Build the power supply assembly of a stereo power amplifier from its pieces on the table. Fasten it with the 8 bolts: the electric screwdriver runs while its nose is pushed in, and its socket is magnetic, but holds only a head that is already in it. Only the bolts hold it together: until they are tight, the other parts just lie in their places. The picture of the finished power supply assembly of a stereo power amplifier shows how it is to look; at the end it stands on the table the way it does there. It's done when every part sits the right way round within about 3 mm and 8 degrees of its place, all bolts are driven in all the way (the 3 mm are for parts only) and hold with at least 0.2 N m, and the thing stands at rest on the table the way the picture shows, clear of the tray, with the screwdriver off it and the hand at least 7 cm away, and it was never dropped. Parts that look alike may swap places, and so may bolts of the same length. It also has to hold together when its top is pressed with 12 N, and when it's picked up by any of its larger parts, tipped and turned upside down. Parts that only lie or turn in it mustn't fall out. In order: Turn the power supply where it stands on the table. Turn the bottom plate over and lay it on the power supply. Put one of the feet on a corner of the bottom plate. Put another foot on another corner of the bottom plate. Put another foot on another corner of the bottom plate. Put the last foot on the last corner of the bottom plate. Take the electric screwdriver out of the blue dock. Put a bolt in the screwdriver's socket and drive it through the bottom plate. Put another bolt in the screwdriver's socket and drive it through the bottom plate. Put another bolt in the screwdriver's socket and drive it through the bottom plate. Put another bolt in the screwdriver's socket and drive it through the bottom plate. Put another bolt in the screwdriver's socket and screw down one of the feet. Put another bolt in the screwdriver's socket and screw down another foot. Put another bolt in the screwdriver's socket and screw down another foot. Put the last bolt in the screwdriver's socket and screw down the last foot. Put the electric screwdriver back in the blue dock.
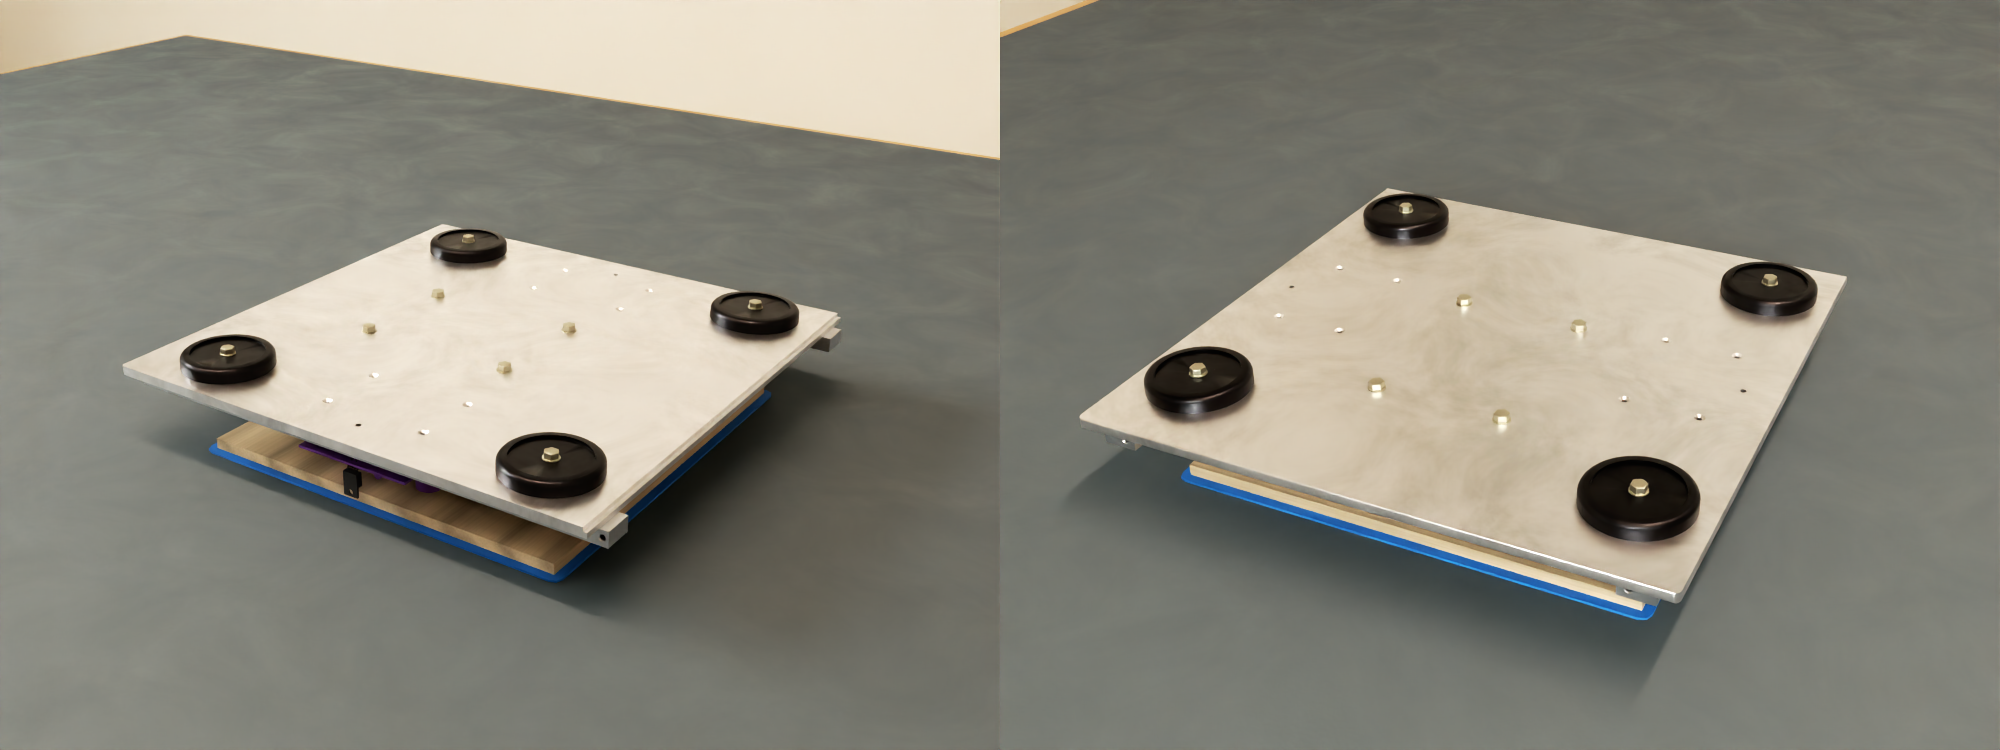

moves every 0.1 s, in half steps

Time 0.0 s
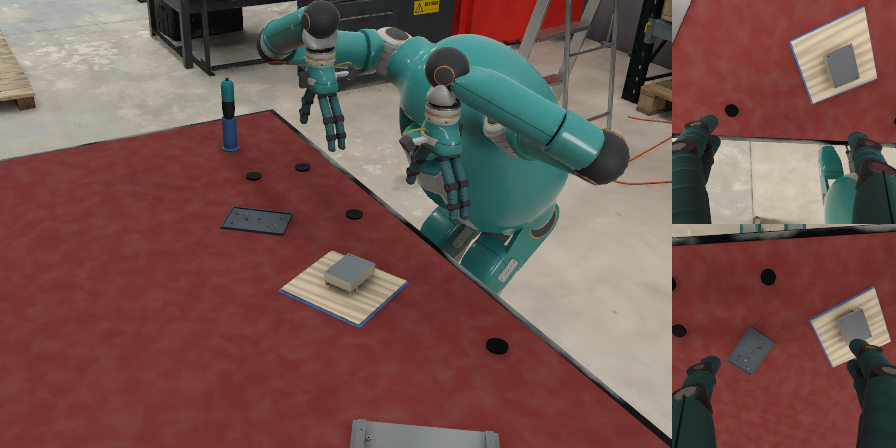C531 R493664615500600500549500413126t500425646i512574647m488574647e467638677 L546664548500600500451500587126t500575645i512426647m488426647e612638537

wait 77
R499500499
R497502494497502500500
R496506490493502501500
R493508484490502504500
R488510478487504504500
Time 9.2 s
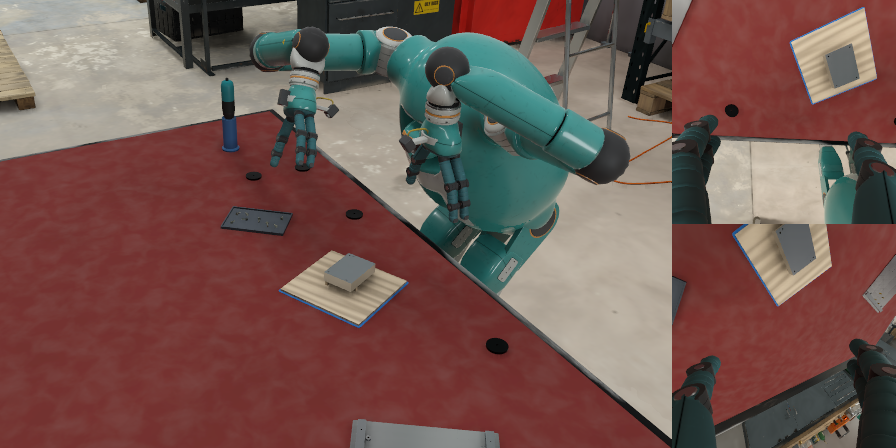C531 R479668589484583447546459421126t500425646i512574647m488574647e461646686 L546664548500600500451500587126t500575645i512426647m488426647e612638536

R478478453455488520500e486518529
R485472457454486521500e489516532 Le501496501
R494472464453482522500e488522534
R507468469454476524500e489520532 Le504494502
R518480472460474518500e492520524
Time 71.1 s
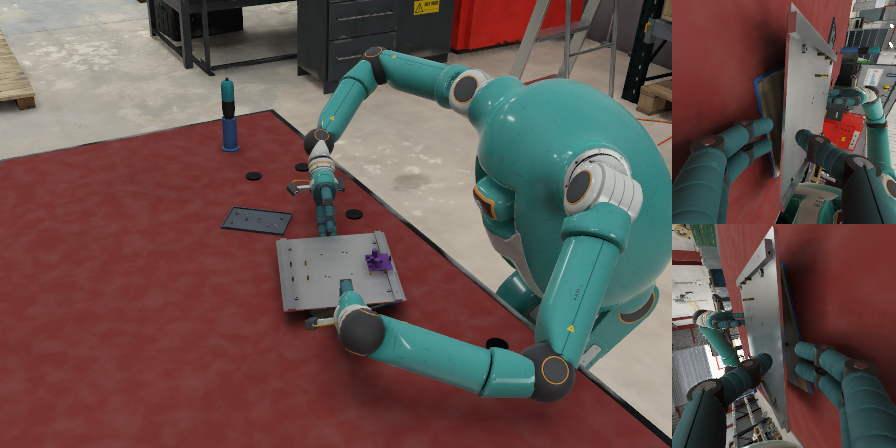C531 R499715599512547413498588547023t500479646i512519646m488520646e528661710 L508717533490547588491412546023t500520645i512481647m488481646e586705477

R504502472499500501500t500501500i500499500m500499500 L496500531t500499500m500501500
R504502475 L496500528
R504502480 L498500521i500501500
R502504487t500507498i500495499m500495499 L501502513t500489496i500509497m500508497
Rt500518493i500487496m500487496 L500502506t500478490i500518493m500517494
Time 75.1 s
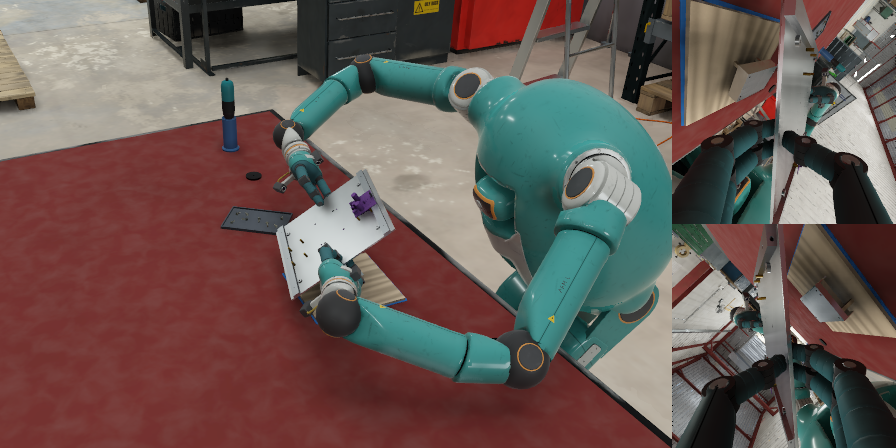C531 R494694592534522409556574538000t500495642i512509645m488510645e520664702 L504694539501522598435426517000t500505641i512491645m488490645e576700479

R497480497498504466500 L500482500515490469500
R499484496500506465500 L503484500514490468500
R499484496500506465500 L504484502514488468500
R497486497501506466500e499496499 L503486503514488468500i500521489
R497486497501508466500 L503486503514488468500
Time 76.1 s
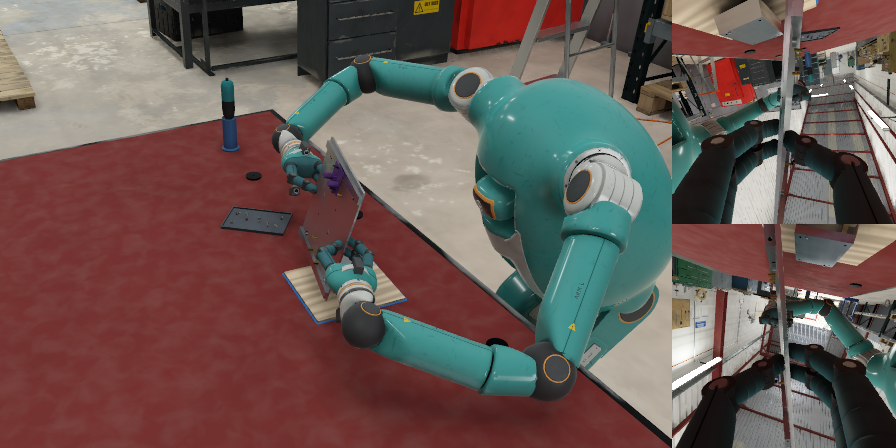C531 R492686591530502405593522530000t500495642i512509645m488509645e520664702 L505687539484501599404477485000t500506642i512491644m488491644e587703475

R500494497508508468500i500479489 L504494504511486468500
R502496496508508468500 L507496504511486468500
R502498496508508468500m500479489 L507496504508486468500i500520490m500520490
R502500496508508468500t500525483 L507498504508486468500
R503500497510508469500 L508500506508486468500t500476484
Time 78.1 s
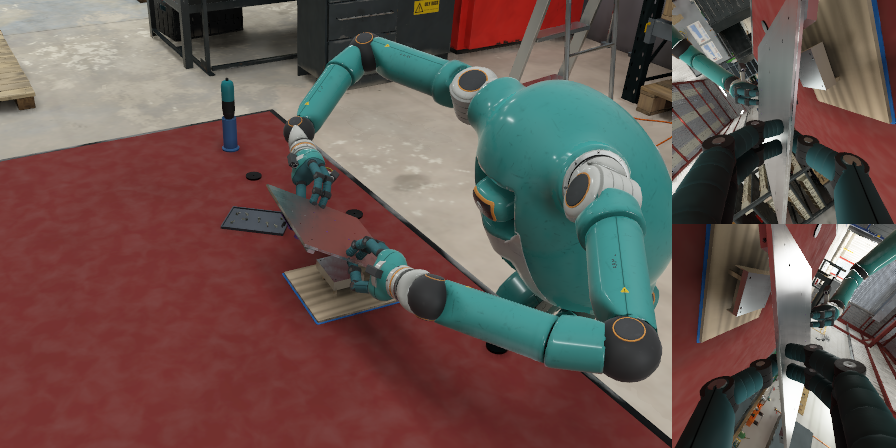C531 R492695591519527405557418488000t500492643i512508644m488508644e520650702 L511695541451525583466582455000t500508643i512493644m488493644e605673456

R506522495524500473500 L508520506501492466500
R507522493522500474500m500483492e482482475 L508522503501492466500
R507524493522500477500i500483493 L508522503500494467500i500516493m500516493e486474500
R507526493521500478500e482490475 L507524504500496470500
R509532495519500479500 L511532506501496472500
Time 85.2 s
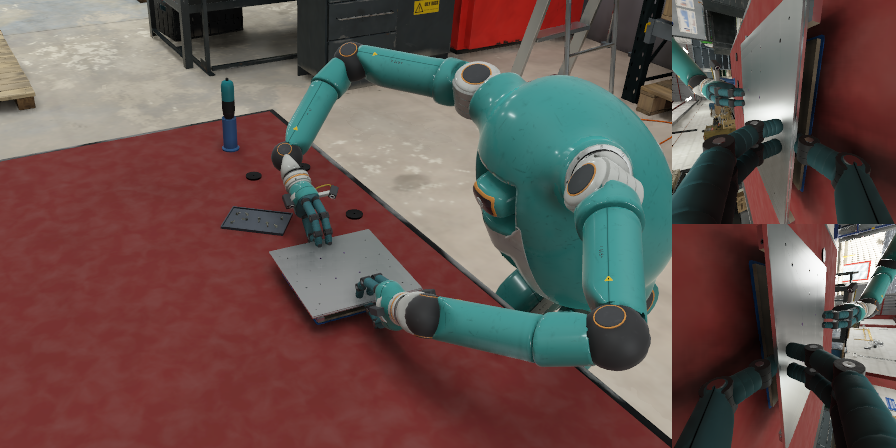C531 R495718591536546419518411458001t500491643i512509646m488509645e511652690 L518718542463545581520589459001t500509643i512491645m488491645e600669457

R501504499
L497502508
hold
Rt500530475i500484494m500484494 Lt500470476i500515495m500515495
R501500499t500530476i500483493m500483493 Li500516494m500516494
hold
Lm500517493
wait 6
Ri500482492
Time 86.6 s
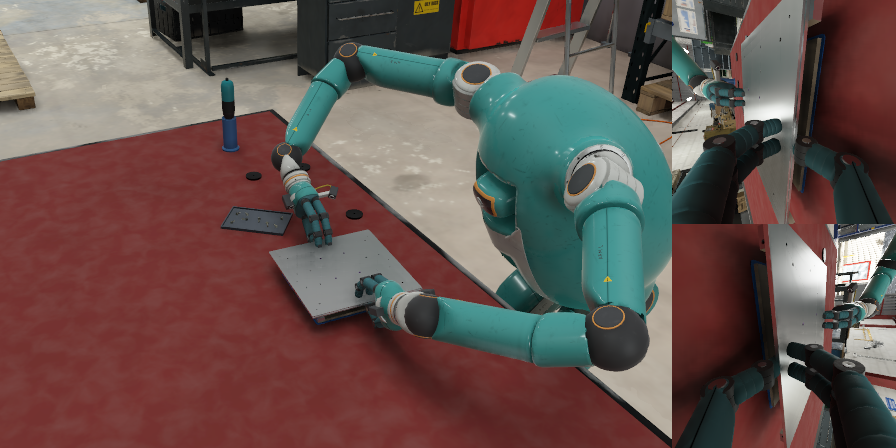C531 R495718591536545419518411458000t500495641i512510646m488510646e511652690 L518718542463545581519589459000t500506641i512491646m488490646e600670457

Rm500482492 Li500517493
Rt500529477 Lt500471477
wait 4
Lm500517492
hold
hold
L500500506
hold
R503502497t500529478
L500500503t500471478
Rt500527479i500483493m500484493 Lt500472479i500516493m500516493
R504502496t500525482i500486494m500486494 L500502503t500474481i500514494m500514494
Rt500518489i500491497m500491497 Lt500481488i500509496m500510496
Rt500506497i500497499m500497499 Lt500494497i500503499m500503499
Rt500499500i500501500m500501500 Lt500501500i500499500m500499500
Rt500498500i500503500m500503500 L501500501t500502500i500498500m500498500
Rt500498500i500503500m500503500 Lt500502500i500497500m500497500
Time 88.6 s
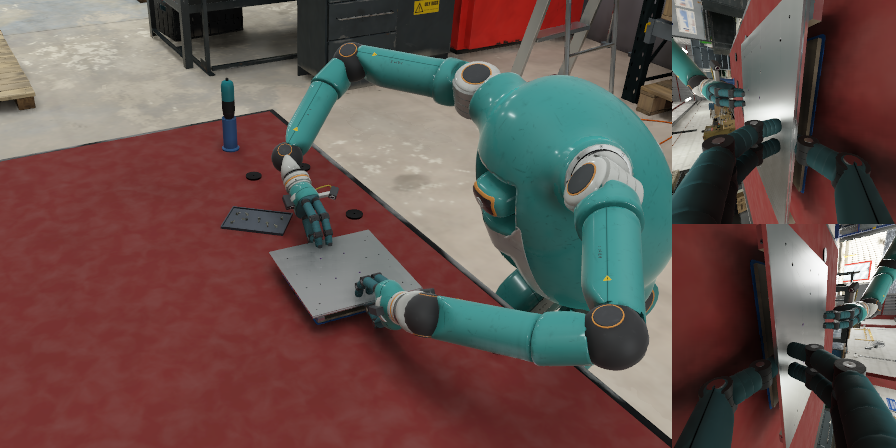C531 R495718591536546419518411458000t500493642i512510646m488510646e511652690 L518718542463546581520589459000t500508642i512490646m488490646e600669457

hold
R501500501
hold
Rt500499500i500502500m500502500 L500500497t500501500i500499500m500498500
R497500506 L503500492i500499500
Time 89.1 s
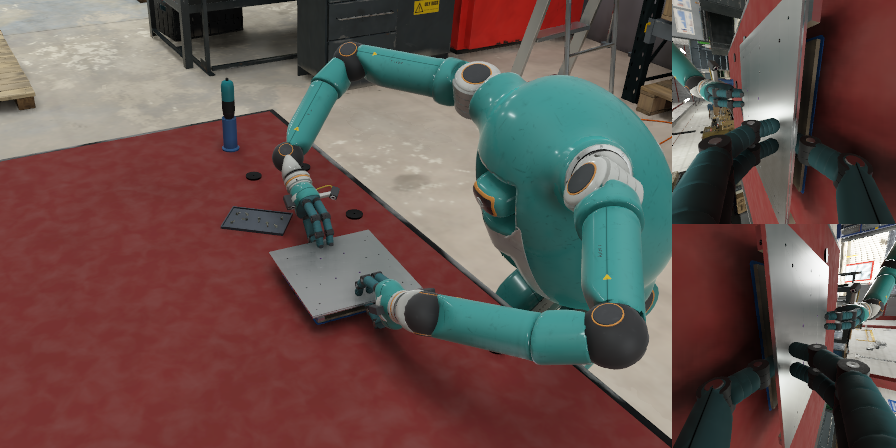C531 R496718590536547419519412457005t500491642i512513646m488513646e511652690 L518718542463547580519588458005t500509642i512488646m488487646e600669457

R494500514 L508500485m500499500
R491500522 L511500479i500499500
R486498526 L512500472
R486494526t500500499 L512496472t500499499
R489490524t500498501i500502500m500501500 L514492476t500501500i500498500m500498500
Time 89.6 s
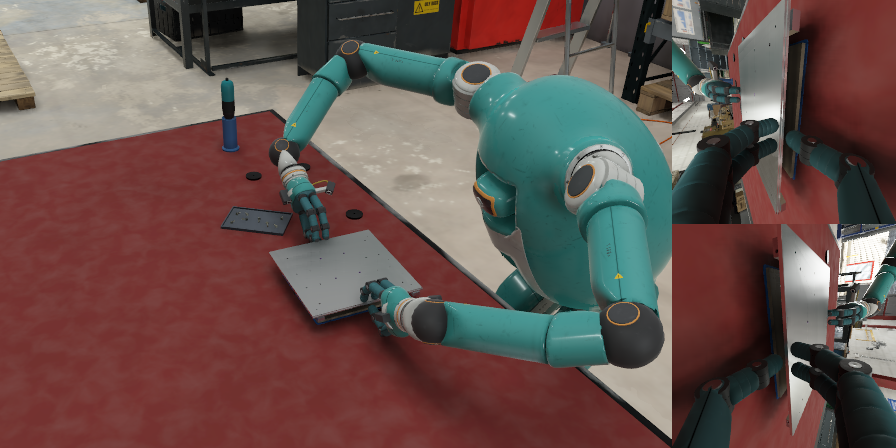C531 R493718595536547419519412457007t500490642i512515646m488515646e513651692 L520718537463547580519588457007t500511642i512486646m488486646e605667456

R491482519t500495502m500502500 L511480482t500503502
R494468514t500494503 L505466487t500505503i500498500
R498450510t500495502 L504450493t500505503
R500436506 L501436499t500504502
R501430501t500498501 L499430499t500503501m500499500
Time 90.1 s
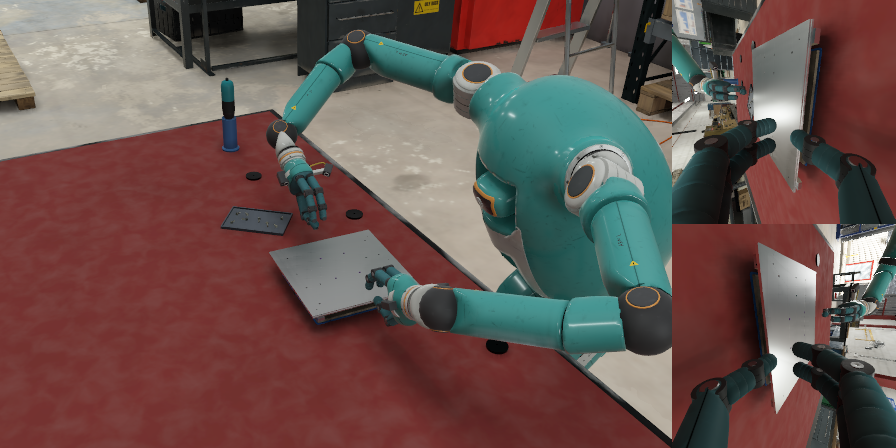C531 R492707600536547419519412457015t500484645i512516646m488516646e516645696 L522707533463547580519588457014t500516645i512484646m488484646e609659454

R500436500 L496434498
R499450499 L497450500
R500468497 L499470501
L500486500
R501496499
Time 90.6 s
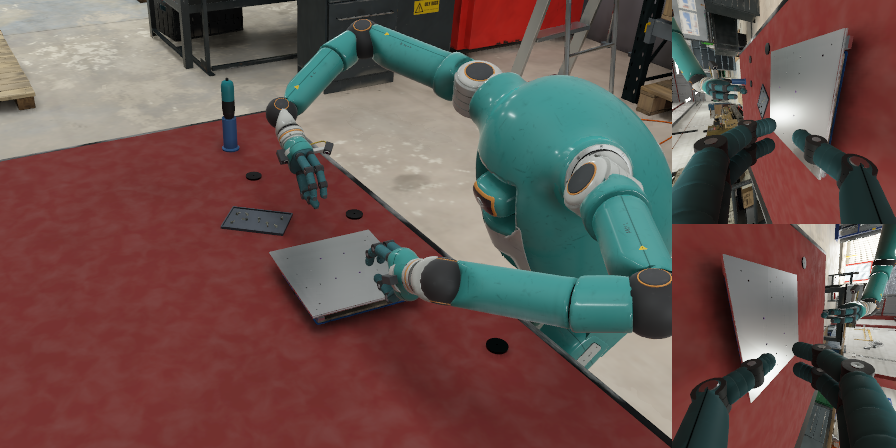C531 R492695599536547419519412457016t500483645i512517646m488516646e518640698 L522695533463547580519588457016t500517645i512484646m488483646e609653454

hold
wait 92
Lt500501501i500499501
Lt500510503i500490503m500490503
Lt500529506i500471506m500471506
Lt500546502i500453502m500455503
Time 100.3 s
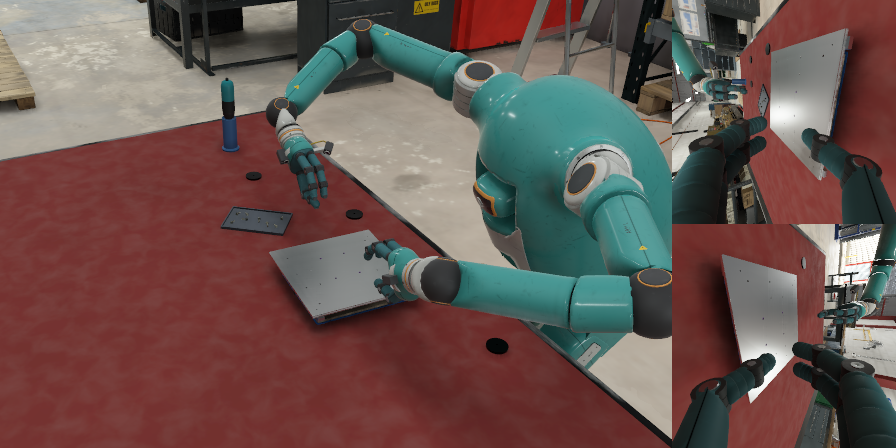C531 R492695599536547419519412457016t500483645i512517646m488516646e518640698 L522695533463547580519588457036t500527649i512475650m488474650e610653454

Lt500545498i500452497m500456498
Li500467494m500467494
Lt500517495m500482495
hold
hold
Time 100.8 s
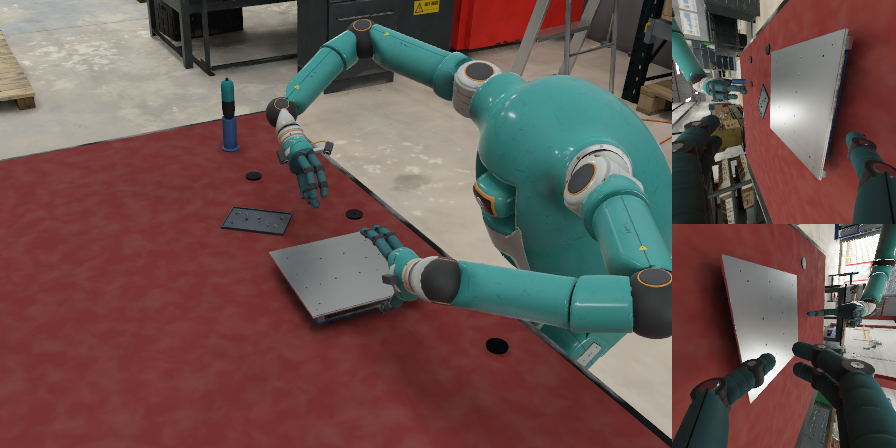C531 R492695599536547419519412457016t500483645i512517646m488516646e518640698 L522695533463547580519588457126t500574646i512427646m488427647e610653454

hold
Rt500498501i500501501m500501501 Li500499500
Rt500488504i500511504m500511504
Rt500473505i500530505m500530505
Rt500456503i500543502m500543502
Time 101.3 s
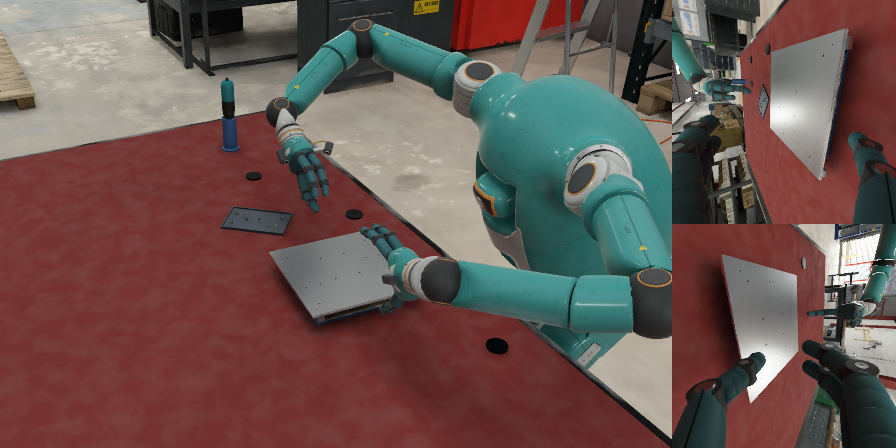C531 R492695599536547419519412457038t500472649i512527650m488527650e518640698 L522695533463547580519588457126t500575645i512426646m488427647e610653454

Rt500453497i500543497m500543497
Ri500533495m500533495
Rt500482495
Rt500493497
hold
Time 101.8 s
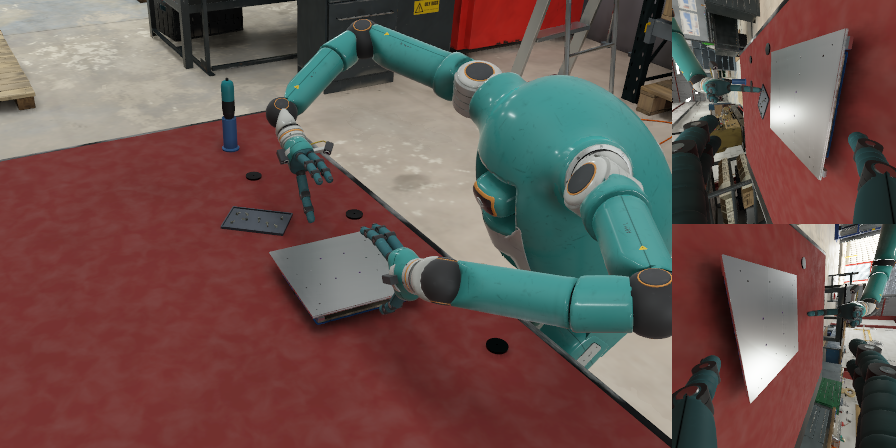C531 R492695599536547419519412457126t500425646i512574647m488574647e518640698 L522695533463547580519588457126t500575645i512426646m488427647e610653454

Rt500500499
hold
hold
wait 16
R499500501500498503500t500506501i500495500m500495500 L500498500
R501494507500492514500t500513500i500488499m500488499 L500490500499500501500
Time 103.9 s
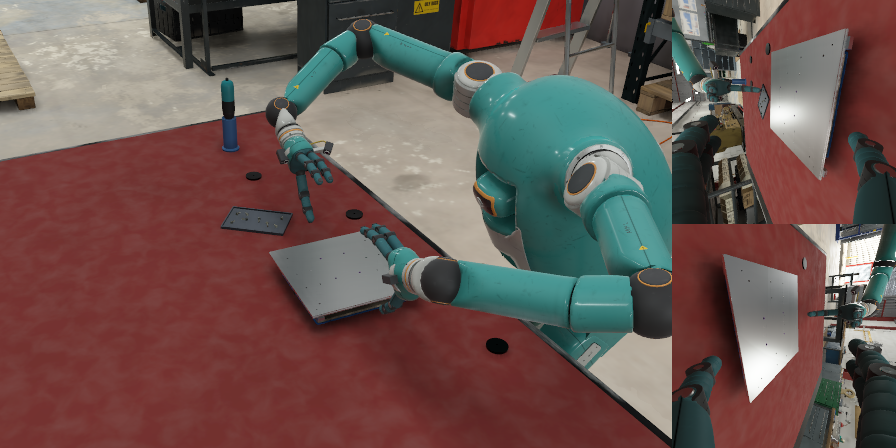C531 R492695600536548420522412457125t500428646i512571647m488571647e518640698 L522695533463547580519588457126t500575645i512426646m488427647e610653454

R508488514499484528500 L501484499494504505500
R516482523498470548500t500510499i500490499m500490499 L507480490481514518500
R522482532499458566500t500507500i500489500m500489500e525470521 L513480482468526530500
R524488538499448575500t500505500i500488500m500487500 L518486472453540544500
R524494540502440575500t500505500i500488500m500488500 L521492467444552552500
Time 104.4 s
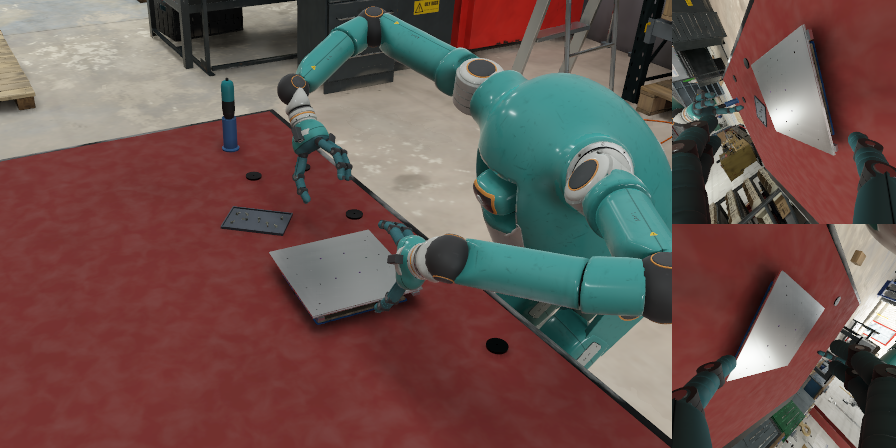C531 R497692608532566432577440478092t500443646i512552647m488552647e524634703 L525691528467560573483572433126t500575645i512426646m488426647e612646454

R524502543505434572500t500506500i500488498m500488498 L522498465443560553500
R523504542505432570500t500507500i500488493m500488492 L522496465442566552500
R524512540506428565500t500508500i500487488m500487487 L524498464443570548500
R526520539511424561500t500509498i500489486m500489486 L525500463446572545500
R524526538512420554500t500509495i500496493m500496493 L524500464449576539500
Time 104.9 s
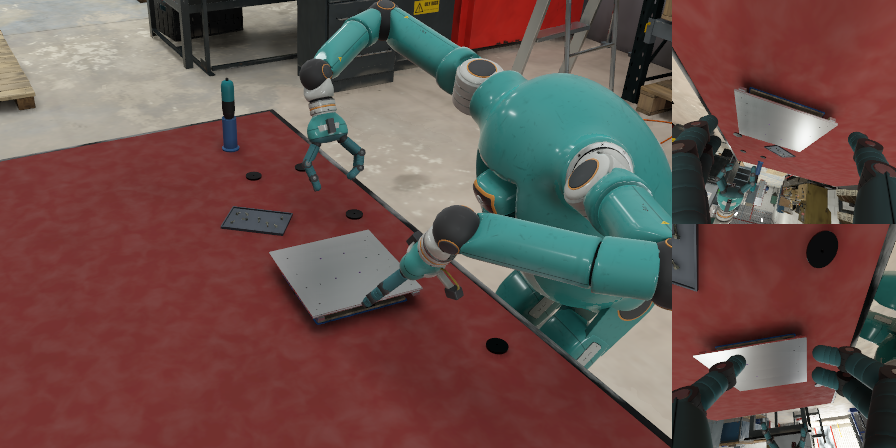C531 R504696620521587456592498540062t500454645i512533634m488533633e530632708 L532691518476581554417512445126t500575645i512426646m488426647e614641455

R526528539514418550500t500509492i500497495m500498496 L522500465451580535500
R526536539515416546500t500510489 L520502465452584531500
R526542536518412540500t500505493 L522502465454586527500
R524548538521410535500t500503494e495500494 L522502465455588522500
R523552539522412529500t500502496 L524504467457590515500
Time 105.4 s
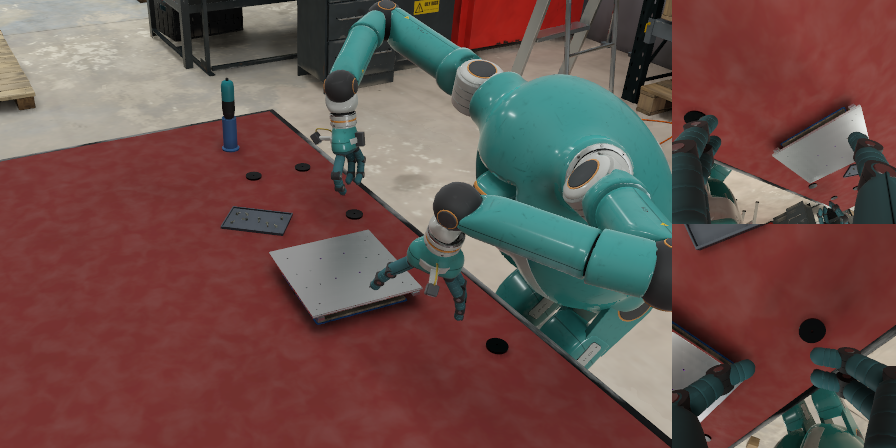C531 R510708631509598485528512595050t500464633i512531631m488532631e531632709 L539692507487595530406479527126t500575645i512426646m488426646e612641455

R523556536522420523500t500503497 L524504467460594510500e482506501
R520560530519432518500t500503501i500497499m500496499e482514489 L522502465463594507500
R515556519515454510500t500508500i500493498m500493498 L521504467466590502500e483508499
R508542509508476506500t500500499i500501500m500501500 L519504471472582496500
R506532503m500502501 L515508481480562494500
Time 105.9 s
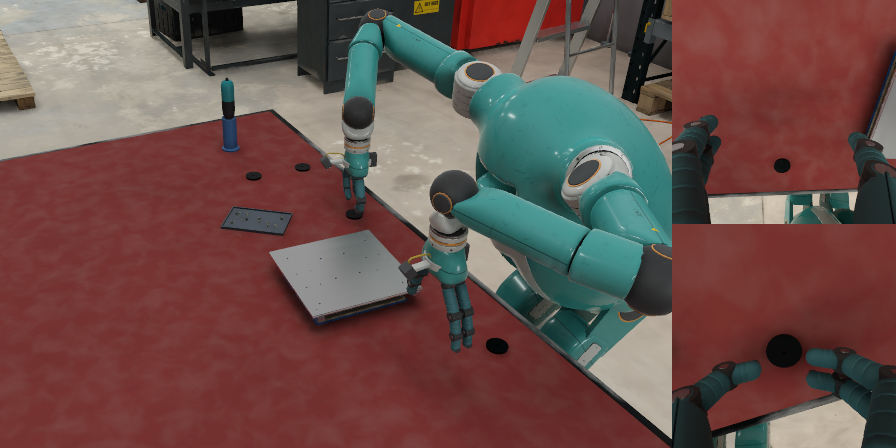C531 R514722637500600500482500598042t500470631i512528630m488529630e527636706 L545693498499600505459495591126t500575645i512426646m488426646e608644455

R500514500500498500500t500497498m500504501 L508498488487540498500
L504500493493520498500
R500502500
hold
hold
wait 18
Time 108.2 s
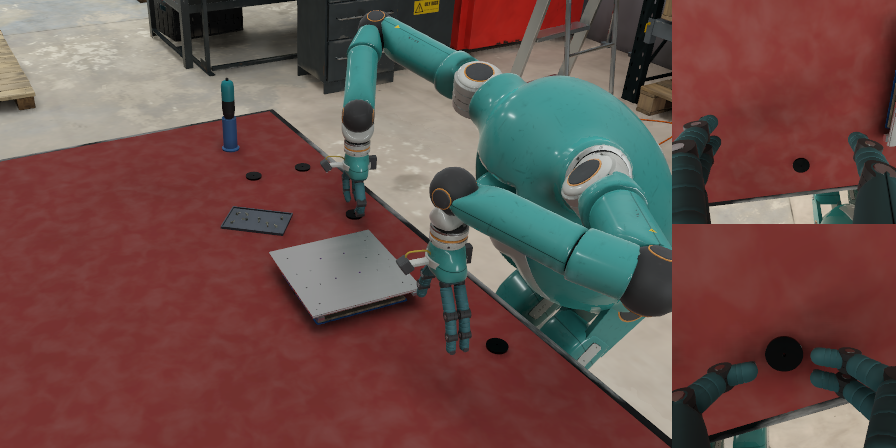C531 R514723637501600500481500598047t500468629i512532630m488531631e526637706 L545693497500600500471500596126t500575645i512426646m488426646e607644455

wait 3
R500506500
R499516499
R499522499
R500524500
R500520500
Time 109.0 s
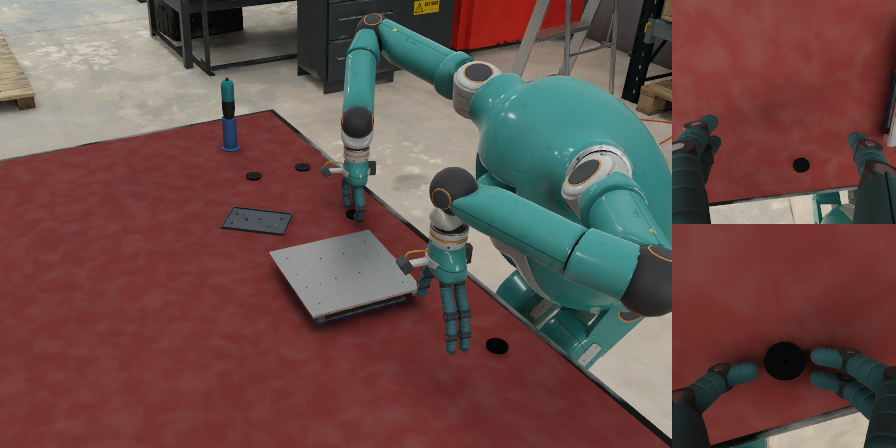C531 R514727637501600500482500598047t500468629i512532630m488531631e524639705 L545693497500600500471500596126t500575645i512426646m488426646e607644455

R500514500
R500508500t500504500i500495500m500495500
hold
Rt500505500
R501502499t500505500i500495500m500495500
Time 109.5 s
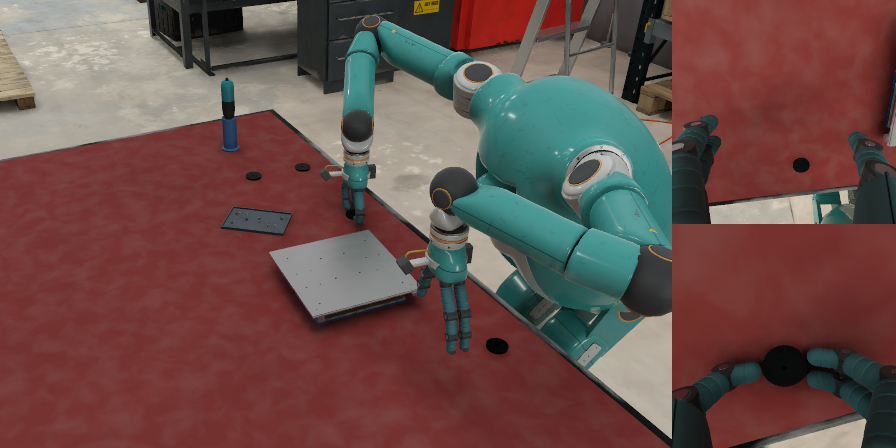C531 R514729637501600500481500598039t500471629i512528630m488528630e524640705 L545693497500600500471500596126t500575645i512426646m488426646e607644455

Rm500495500
Ri500496500
R500500500t500499500i500499500m500499500
Rt500502498i500498499m500498499
Rt500505497i500496498m500496498
hold
Rt500507499i500494499m500494499
Rt500506499
hold
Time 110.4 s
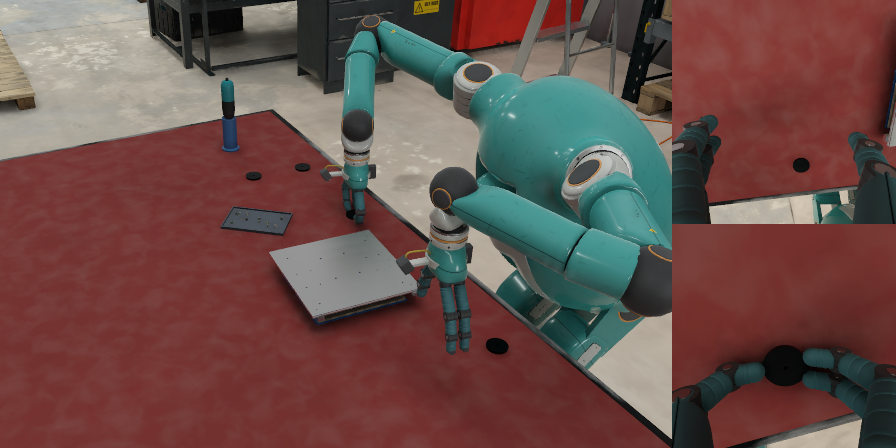C531 R514729637501600500481500598033t500474628i512525630m488524630e524640705 L545693497500600500471500596126t500575645i512426646m488426646e607644455

Rt500506498m500494498e509544516
Le500498500
Rt500507498i500493498e504518507
Ri500494498m500494498
hold
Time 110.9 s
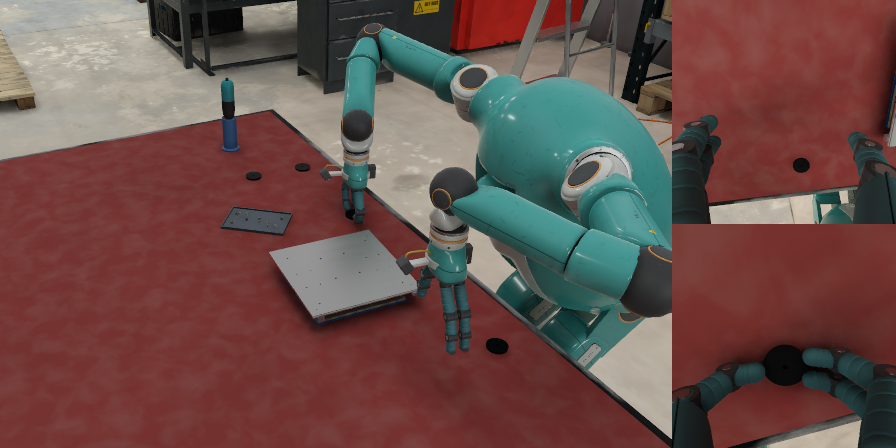C531 R514728637501600500482500598033t500474628i512524630m488524630e525645707 L546693497501600500471500596126t500575645i512426646m488426646e607645455

hold
hold
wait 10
R501500501 L497500506503498500500t500491500i500508500m500508500
R501492501 L492498518507492502500t500487500i500513500m500512500
R500478500496500498500 L485494536514484503500t500488500i500512500m500512500
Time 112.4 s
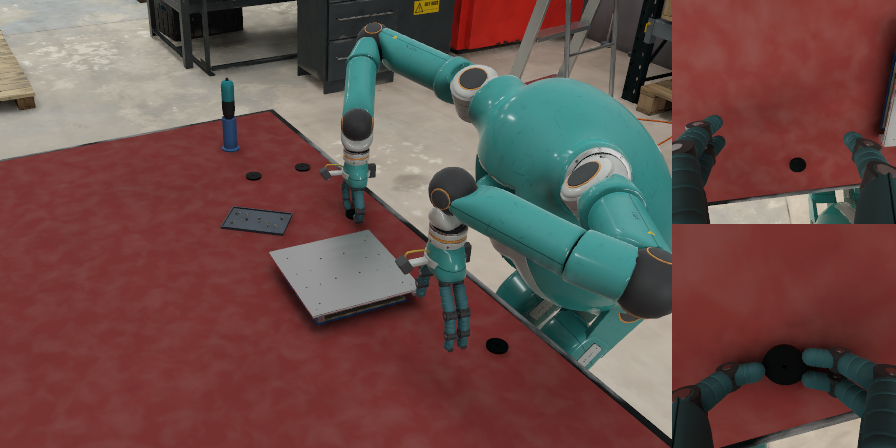C531 R514728637501600500482500598032t500474629i512524630m488523630e525645707 L545693499500600503468497595118t500568646i512433647m488433647e606645455

R496460496486500497500 L478490559524476502500t500491500i500511500m500511500
R495446491473498492500 L472490575528468501500t500493500i500512500m500511500
R493438487461496487500 L469490584533466500500t500494500i500512500m500511500
R491436484452496484500 L467490588535464500500t500494500i500512500m500511500
R488438481447498484500 L467492588535464497500t500494500i500512496m500511497
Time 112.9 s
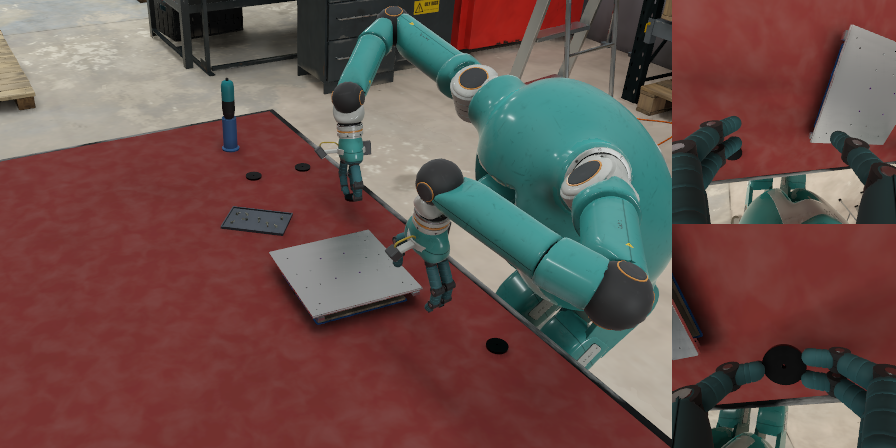C531 R513715634508597477481525595032t500474630i512524630m488523630e538636715 L538690517495597526446476580091t500557646i512449647m488448647e596652456

R485444478445498485500 L467494588538466494500t500493500i500512491m500512493
R488450478445498485500 L467494588539466491500t500492500i500513485m500513487e466528510
R489454480445498485500t500508496 L466494587537466490500t500491497i500508489m500511486
R488458481445496485500 L464494588539468489500t500491494m500503493
R489464480445496485500 L463498589539470486500t500491491i500502497m500502496
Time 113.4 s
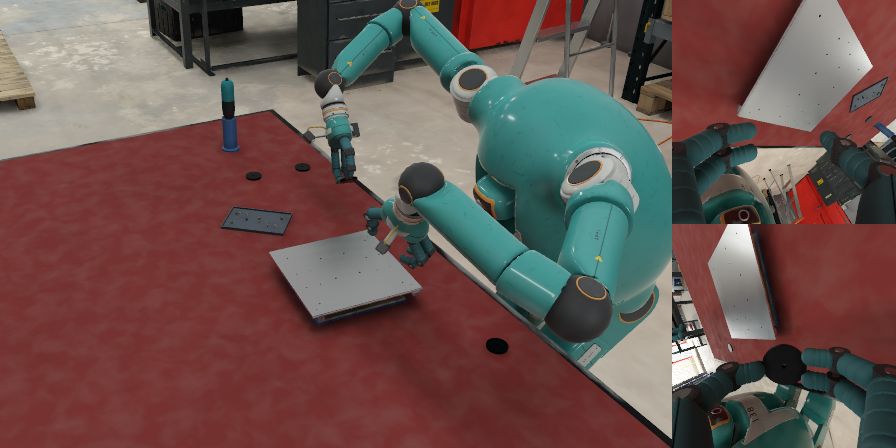C531 R510700627521571433486570570032t500474630i512523630m488523630e546632718 L529688542489583555421459546061t500545644i512467633m488468633e585661460

R488470478445498485500m500495499 L466498589540472484500t500491489i500501498
R488474478444498487500 L470498591540472482500t500495493
R491478478444498487500i500495499 L471500590539474480500t500497495
R489482477445500485500 L469502589540476479500t500498496m500500499
R488486476445500485500 L469500587540478479500t500497499i500501500
